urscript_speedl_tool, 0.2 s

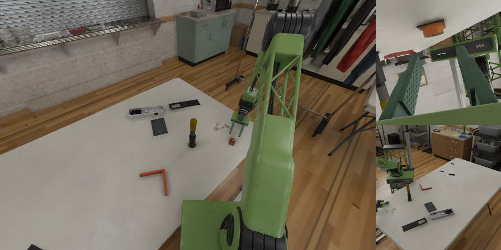R 293 698 547, -41 42 -81, 89 1 -45, 47. Base. Head 2 48. Camera 746, 0 74 67, 100 0 0

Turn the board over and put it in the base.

speedl(in_tool([0.060, 0.001, 0.077, -0.02, 0.00, -0.01]), a=5)
rq_move(138)
set_base([0.000, 0.000, 0.00])
set_head([0.00, 0.00])
